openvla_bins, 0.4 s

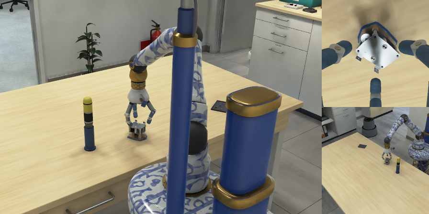R -95 53 1732, -2 90 43, -98 -11 19, 73, tips 0 -45 146, 39 22 146, -38 23 146. Base. Camera 884, 3 -90 -43

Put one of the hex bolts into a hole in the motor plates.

133 128 127 130 41 86 132 128 128 128 128 128 128 128 128 128 128 128 128
